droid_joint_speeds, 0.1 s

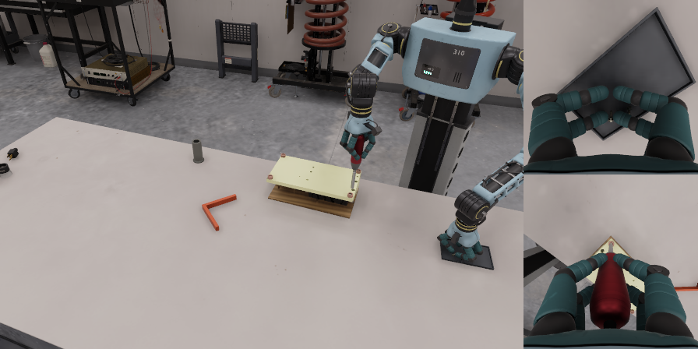R joints 67 -4 -30 54 31 -113 55, 590 -62 269, 0 6 -100, 91 -42 -3, 6, tips 19 -12 130, 19 11 129, -19 7 128, -19 -8 128. L joints 62 35 -89 57 80 -74 -82, 506 295 -1, -17 5 -98, 27 96 0, 4, tips 19 10 109, 19 -10 109, -19 -11 109, -19 11 109. Torso joints 740. Base. Camera 1558 374 929, -62 -52 -59, -65 76 0

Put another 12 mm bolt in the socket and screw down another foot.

[0.00, 0.00, 0.00, -0.01, 0.00, 0.00, 0.00, 1.00, 0.000, 0.000, 0.000, 0.000, 0.000, 0.000, 0.000, 0.000, 0.000, 0.000, 0.000, 0.000, -0.05, 0.14, 0.03, 0.20, -0.05, 0.20, 0.05, 0.97, 0.000, 0.000, 0.000, 0.000, 0.000, 0.000, 0.000, 0.000, 0.000, 0.000, 0.000, 0.000, 0.000, 0.000, 0.000, 0.00]
